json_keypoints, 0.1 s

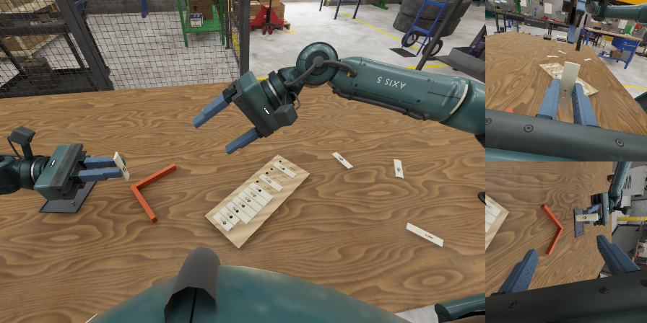R 436 -18 219, 0 82 -57, -5 57 82, 86. L 449 196 151, -1 -100 -6, -100 1 -5, 19. Base. Camera 109 -13 481, 68 -12 -72, -17 -99 0
{"right": {"points": [435.9, -116.7, 288.0, 438.9, -48.5, 176.1, 433.4, 11.9, 262.5]}, "left": {"points": [450.0, 316.0, 158.7, 429.3, 196.5, 149.9, 468.4, 196.0, 152.1]}, "base": [0.0, 0.0, 0.000]}

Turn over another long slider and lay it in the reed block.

{"right": {"points": [438.1, -83.6, 269.4, 453.5, -0.3, 169.4, 424.5, 46.4, 259.5]}, "left": {"points": [446.8, 260.1, 144.4, 429.3, 141.9, 164.9, 463.0, 143.1, 171.5]}, "base": [0.0, 0.1, 0.000]}
